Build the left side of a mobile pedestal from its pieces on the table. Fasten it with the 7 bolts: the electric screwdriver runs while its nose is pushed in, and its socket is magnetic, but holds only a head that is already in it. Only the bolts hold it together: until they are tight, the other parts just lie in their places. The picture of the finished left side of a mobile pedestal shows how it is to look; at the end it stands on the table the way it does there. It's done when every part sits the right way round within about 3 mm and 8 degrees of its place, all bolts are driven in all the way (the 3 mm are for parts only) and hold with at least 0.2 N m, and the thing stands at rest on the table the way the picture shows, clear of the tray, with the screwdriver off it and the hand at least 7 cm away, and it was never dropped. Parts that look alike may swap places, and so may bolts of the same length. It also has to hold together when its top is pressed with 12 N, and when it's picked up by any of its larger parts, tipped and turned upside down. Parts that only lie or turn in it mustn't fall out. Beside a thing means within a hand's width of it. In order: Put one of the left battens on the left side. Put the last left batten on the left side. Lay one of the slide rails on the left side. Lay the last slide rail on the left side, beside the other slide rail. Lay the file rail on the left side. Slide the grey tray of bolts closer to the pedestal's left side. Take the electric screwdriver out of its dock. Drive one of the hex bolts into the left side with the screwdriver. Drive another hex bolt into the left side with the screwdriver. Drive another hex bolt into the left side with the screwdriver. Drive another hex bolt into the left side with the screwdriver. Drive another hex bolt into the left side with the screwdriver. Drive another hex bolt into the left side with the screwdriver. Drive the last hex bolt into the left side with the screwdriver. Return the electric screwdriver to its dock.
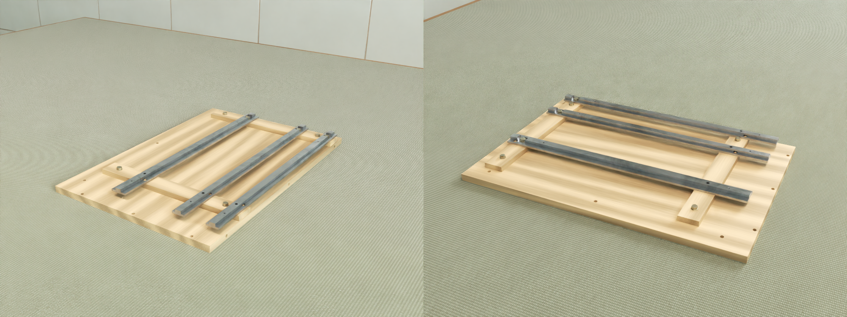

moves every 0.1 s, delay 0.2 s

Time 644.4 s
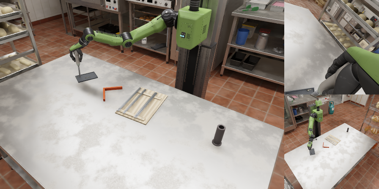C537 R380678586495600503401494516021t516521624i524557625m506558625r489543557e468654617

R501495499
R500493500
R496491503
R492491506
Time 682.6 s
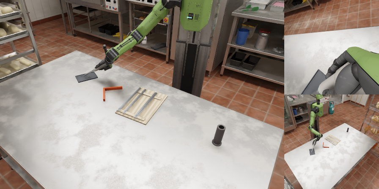C537 R416694586417555509542552574021t515522624i523557625m505558625r489543557e486649619

R496501500
hold
hold
hold
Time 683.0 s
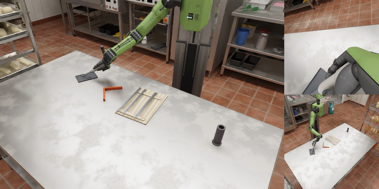C537 R414695586417555509542552574021t516521624i523557625m506558625r489543557e485648617

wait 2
Ri498492497
hold
R500500499
R498499500501499499500
R495498500
R494499499
R493500499
R492500499499501500500
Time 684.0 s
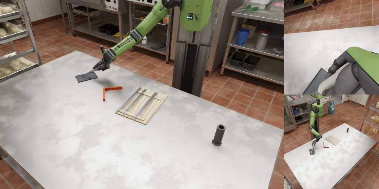C537 R412695586417556508542551575021t515521624i523557625m506558625r489543557e485647617

R490499499
R488499498499501500500
R489499498
R494499498499500500500
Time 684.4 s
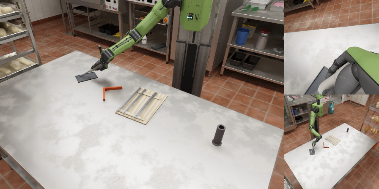C537 R409695586417556509543552574021t515521624i523557625m506558625r489543557e483646615

hold
hold
hold
hold
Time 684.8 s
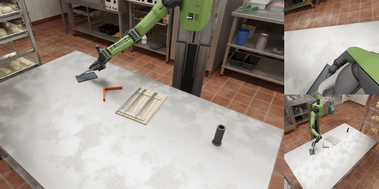C537 R406695586417556508543553573021t515521624i523557625m506558625r489543557e483645614

hold
hold
hold
hold
hold
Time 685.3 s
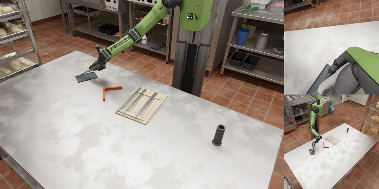C537 R406695586417556508543553573021t515521624i523557625m506558625r489543557e483645614

R499500500
R498500500
R497499500
R497499500
R497499500
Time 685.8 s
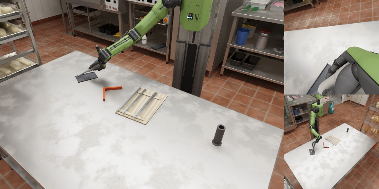C537 R406695586417556508543553573021t515521624i523557625m506558625r489543557e483645613

R498499500499501500500
R498500500
R497500500
Ri499492497
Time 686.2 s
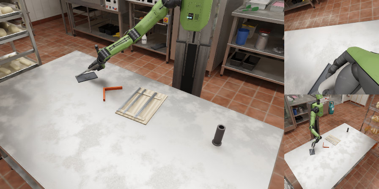C537 R404695586417556509543553573021t515521624i523557625m506558625r489543557e482645612

hold
Rm500491495
hold
hold
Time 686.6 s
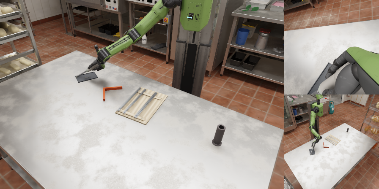C537 R404695586417556508543553573021t515522624i524557625m506558625r489543556e482644612

hold
hold
hold
hold
R500500499498503500500
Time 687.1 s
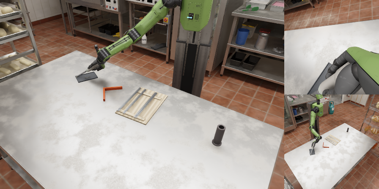C537 R404695586417556508543553573021t515522624i524557625m506558625r489543556e482644612

R502500496497506500500
R501500494496507500500m500491496
R501500494496507501500
R500499496
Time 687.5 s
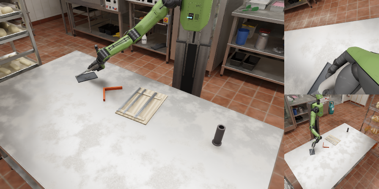C537 R405695585418556511547555569021t515522624i524557625m506558625r489543557e482644609

R499499499499502500500
R498499500
R498500500
hold
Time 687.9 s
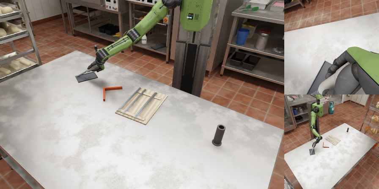C537 R404695584418556514550557565021t515522624i524557625m506559625r489543556e481643607

R499500501
R499498501
R498496501
R498495502501499500500
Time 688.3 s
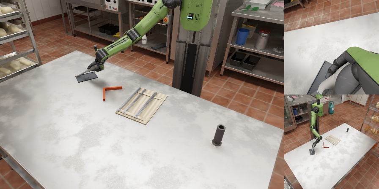C537 R404695584418556514550557565021t515522624i524557625m506559625r489543556e481643607

R498494502m500490496
Rt501518496
R499496502
R500497502
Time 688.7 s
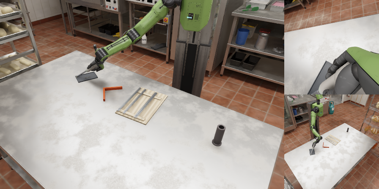C537 R404693584419556514550556566021t515522624i524557625m506559625r489544556e481643607

R501497502t502518496
R502497502501500501500
R504498501
R506497500
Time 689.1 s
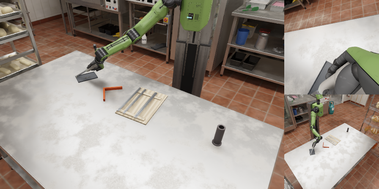C537 R404693584418556514550556566021t516521624i524557625m507559625r489543557e481643607

R507498499
R507500498500499500500
R507501499
R508500500501499500500
